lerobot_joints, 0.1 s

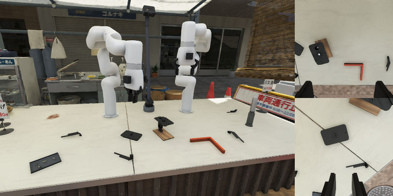R joints 58 -10 -34 119 -8 71 -102, 461 -182 267, 0 -5 -100, 77 64 -3, 26. L joints 45 -23 -10 114 -4 89 -144, 364 143 381, 0 0 -100, 0 100 0, 89. Camera 1206 -245 491, -94 18 -29, 18 98 2
{"right_j1.pos": 57.7, "right_j2.pos": -10.1, "right_j3.pos": -33.8, "right_j4.pos": 119.2, "right_j5.pos": -8.5, "right_j6.pos": 70.9, "right_j7.pos": -102.2, "right_grip.pos": 29, "left_j1.pos": 44.6, "left_j2.pos": -22.8, "left_j3.pos": -9.9, "left_j4.pos": 113.7, "left_j5.pos": -3.9, "left_j6.pos": 88.7, "left_j7.pos": -144.5, "left_grip.pos": 100}

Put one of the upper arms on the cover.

{"right_j1.pos": 55.6, "right_j2.pos": -6.7, "right_j3.pos": -32.9, "right_j4.pos": 118.7, "right_j5.pos": -7.4, "right_j6.pos": 68.7, "right_j7.pos": -86.3, "right_grip.pos": 26, "left_j1.pos": 44.6, "left_j2.pos": -22.8, "left_j3.pos": -9.9, "left_j4.pos": 113.8, "left_j5.pos": -3.8, "left_j6.pos": 88.7, "left_j7.pos": -144.5, "left_grip.pos": 100}
